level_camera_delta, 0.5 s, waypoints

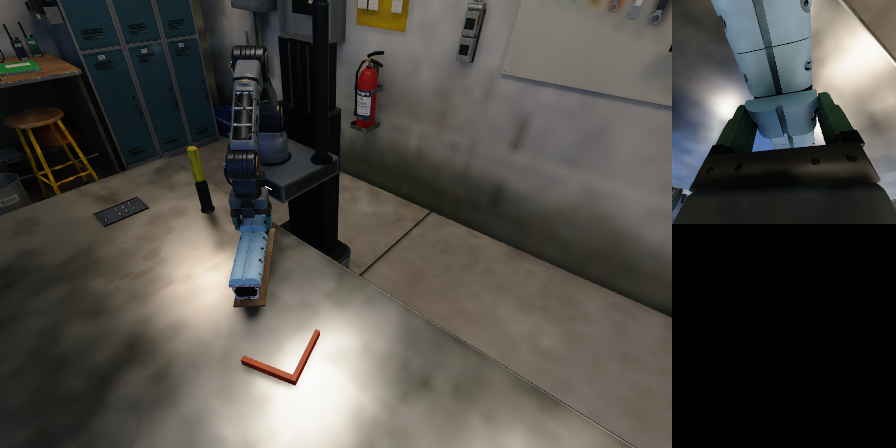R -221 597 758, -1 100 7, 100 0 6, 76. Base. Camera 1476, 1 62 79, 100 -2 0

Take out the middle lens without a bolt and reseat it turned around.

R499503500494500499484 B500500500
